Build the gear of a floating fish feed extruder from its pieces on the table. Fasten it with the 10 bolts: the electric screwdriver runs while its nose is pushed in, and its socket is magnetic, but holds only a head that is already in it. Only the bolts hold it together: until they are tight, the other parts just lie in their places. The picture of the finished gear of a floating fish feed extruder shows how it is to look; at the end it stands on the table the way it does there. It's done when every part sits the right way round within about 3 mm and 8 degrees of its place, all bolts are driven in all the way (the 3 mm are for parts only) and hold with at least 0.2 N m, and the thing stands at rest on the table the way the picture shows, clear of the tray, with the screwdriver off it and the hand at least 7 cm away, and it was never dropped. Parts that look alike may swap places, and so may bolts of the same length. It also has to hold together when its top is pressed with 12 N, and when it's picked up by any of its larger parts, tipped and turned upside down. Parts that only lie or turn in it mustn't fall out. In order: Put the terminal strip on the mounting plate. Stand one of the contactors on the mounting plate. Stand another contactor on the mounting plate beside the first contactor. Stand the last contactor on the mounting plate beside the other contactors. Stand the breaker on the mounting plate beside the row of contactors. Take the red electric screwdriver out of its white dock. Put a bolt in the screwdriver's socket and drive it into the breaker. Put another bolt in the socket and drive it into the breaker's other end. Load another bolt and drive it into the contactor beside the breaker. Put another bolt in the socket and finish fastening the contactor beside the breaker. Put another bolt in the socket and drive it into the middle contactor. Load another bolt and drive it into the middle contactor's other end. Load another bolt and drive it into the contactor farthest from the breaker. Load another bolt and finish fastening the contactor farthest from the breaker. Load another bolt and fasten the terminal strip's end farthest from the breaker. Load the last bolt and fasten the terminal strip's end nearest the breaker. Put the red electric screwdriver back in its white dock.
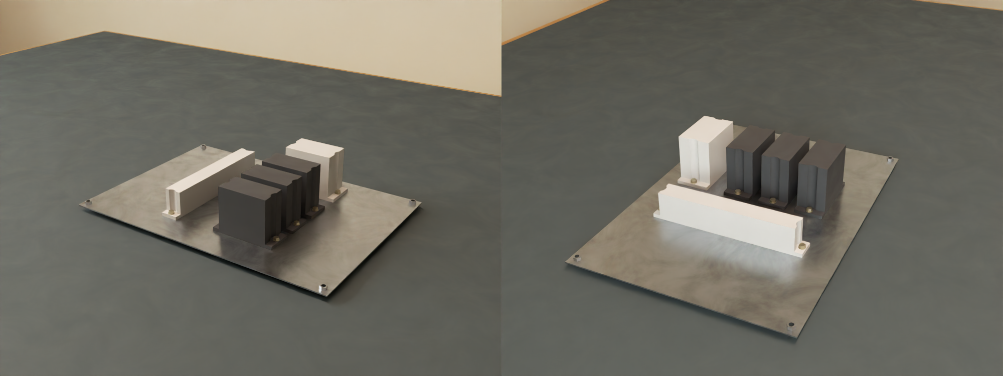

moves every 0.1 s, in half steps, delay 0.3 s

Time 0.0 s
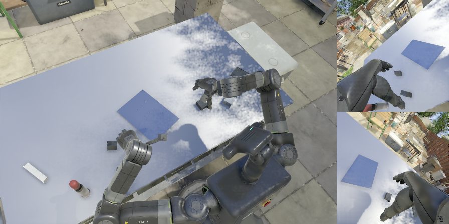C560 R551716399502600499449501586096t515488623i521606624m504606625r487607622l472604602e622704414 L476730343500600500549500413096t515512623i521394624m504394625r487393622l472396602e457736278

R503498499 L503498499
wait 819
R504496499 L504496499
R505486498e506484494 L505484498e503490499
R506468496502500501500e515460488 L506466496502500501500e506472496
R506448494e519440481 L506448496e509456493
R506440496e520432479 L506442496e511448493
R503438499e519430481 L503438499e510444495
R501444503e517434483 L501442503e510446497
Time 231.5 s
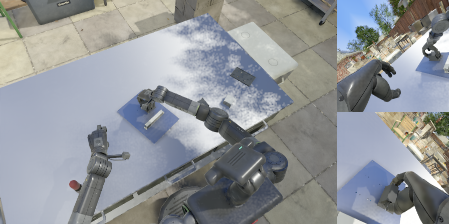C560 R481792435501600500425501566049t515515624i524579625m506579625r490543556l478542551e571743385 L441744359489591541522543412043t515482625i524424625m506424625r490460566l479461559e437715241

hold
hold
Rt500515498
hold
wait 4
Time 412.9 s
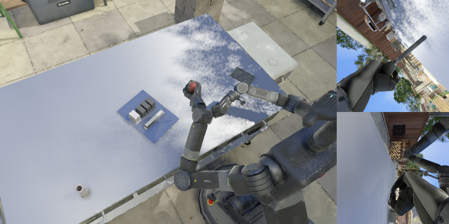C560 R576796424420560504487488402000t518540606i519552608m507545563r490543556l478542551e688768426 L530738430425512566433490426000t535438604i520465571m505466571r491470568l479472566e536771320

R497532490 L543586479507518468500
R503518499 L537576485503514478500
R504510501 L530562493
R502506501 L525546500499502496500i500491485
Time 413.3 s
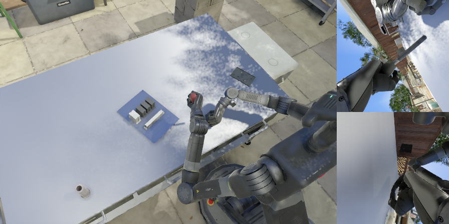C560 R569803414418557492510501401000t518540606i519552608m507545563r490543556l478542551e677769424 L537756426438524575425509435000t535438604i520465571m505466571r491470568l479472566e541776306

R503504499 L519532500
L513518500
L507506498
L504500499
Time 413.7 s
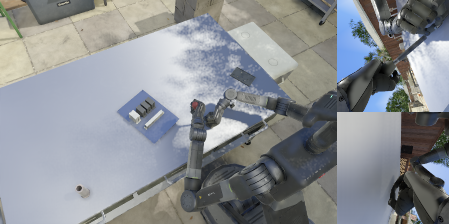C560 R569806414418557491511501401000t518540606i519552608m507545563r490543556l478542551e676770423 L543770424446529579422518440000t535438604i520465571m505466571r491470568l479472566e544779299

hold
hold
Li501491485
hold
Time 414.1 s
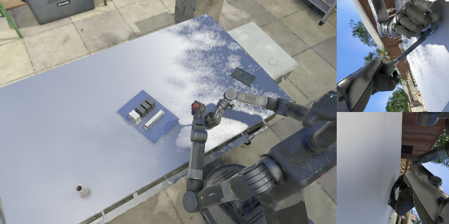C560 R569806414418557492511501401000t518540606i519552608m507545563r490543556l478542551e676770422 L545772424446529579422518440000t535438604i519465571m505466571r491470568l479472566e546780298

R502500501
hold
R503502499
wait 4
Lr500490481
Li502492485
hold
Lr499490481
hold
hold
Re494524475
hold
Li501491486
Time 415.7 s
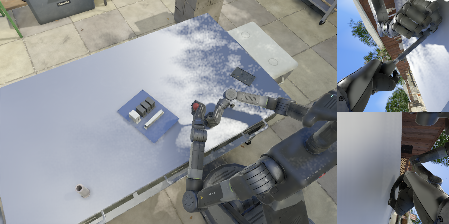C560 R569806414418557492511501401000t518540606i519552608m507545563r490543556l478542551e676770422 L545773424446529579422518440000t536438604i520465571m505466571r491470568l479472566e546780298

Rt501505498
hold
hold
hold
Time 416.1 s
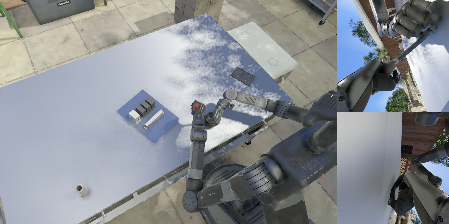C560 R569806414418557491511501401000t518539606i519552608m507545563r490543556l478542551e675773419 L545773424446529579422518440000t536438604i520465571m505466571r491470568l479472566e546780298

hold
hold
Li500492485
Lr498490481
hold
hold
hold
hold
hold
Li501492485
hold
hold
Lr499490481
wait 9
Lr500490482
hold
hold
hold
hold
hold
Lr499490482
hold
Ri501496498
hold
hold
hold
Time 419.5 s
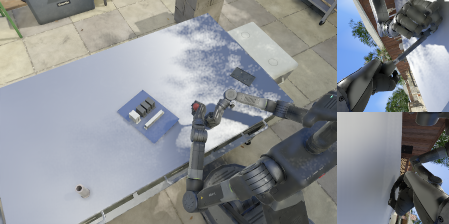C560 R569806414418557492511501401000t518540606i519552608m507545563r490543556l478542551e675773419 L545773424446529579422518440000t535438604i520465571m505466571r491470568l479472566e546780298

L503500499i502492485
L502510494r498490481
L503516492
L506514496i501492485
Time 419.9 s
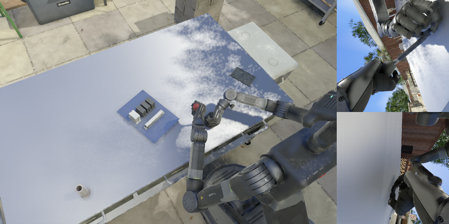C560 R569806414418557492511501401000t518540606i520552608m507545563r490543556l478542551e675773419 L545773424446529579422518440000t535438604i520465571m505466571r491470568l479472566e546780298

R504500501 L506508500
L506504502
L504502501
L504502501
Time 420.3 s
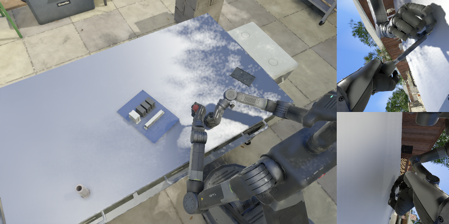C560 R569806414418557492511501401000t518540606i520552608m507545563r490543556l478542551e675773419 L545775424446529579422518440000t536438604i520465571m505466571r491470568l479472566e547780297

L504504499
L506508500r499490482e511508500
L506510500
L506510500
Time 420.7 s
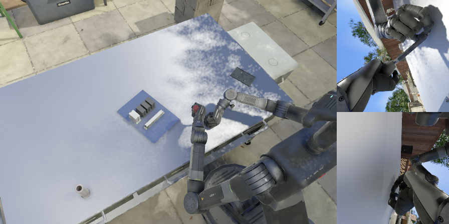C560 R569806414418557491511501401000t518540606i520552608m507545563r490543556l478542551e675773419 L545777424446529579422518440000t535438604i520465571m505466571r491470568l479472566e548781297

hold
L506506502
R500502500
L504504499
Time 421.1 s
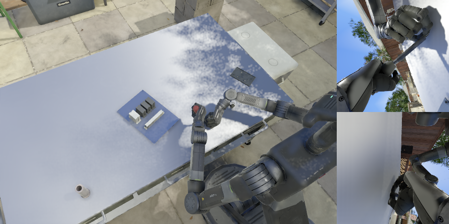C560 R569806414418557492511501401000t518540606i520552608m507545563r490543556l478542551e675773419 L546777424446529579422518440000t535438604i520465571m505466571r491470568l479472566e548782297

L505504498
L506504502
L506506502
L503504499i500492485m500489484
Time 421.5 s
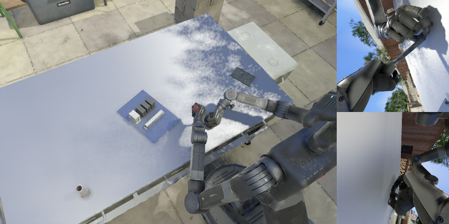C560 R569806414418557492511501401000t518540606i520552608m507545563r490543556l478542551e676773419 L546777424446530579422518440000t535438604i520465571m505466571r491470568l479472566e548782297

hold
L502502501
Li501492485r500490482
L502500501
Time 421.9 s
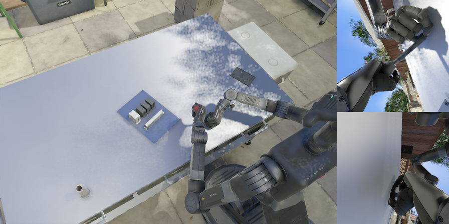C560 R569806414418557492511501401000t518540606i520552608m507545563r490543556l478542551e676773419 L546778424446530579422518440000t535438604i520465571m505466571r491470568l479472566e549782297

L501498498
L501494496
L501492496
L499488497
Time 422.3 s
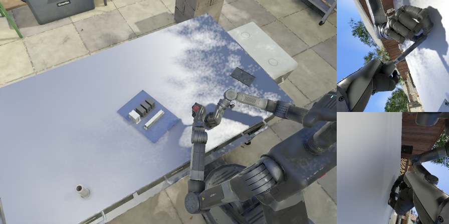C560 R569806414418557492511501401000t518540606i520552608m507545563r490543556l478542551e676773419 L546777424446530579422519440000t535438604i520465571m506466571r491470568l479472566e549782297

L496484499r499490482
L496482499
L494482498
L494482498
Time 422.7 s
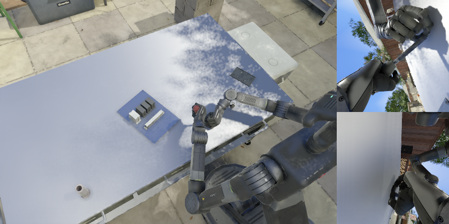C560 R569806414418557491511501401000t518540606i520552608m507545563r490543556l478542551e676773419 L546777424446529579422518440000t535438604i520465571m506466571r492470568l479472566e549782297

Rt500503499i500496498m500500501 L492480499
Rt500503498 L492476497
L494478498
Ri501496498 Lr498490482
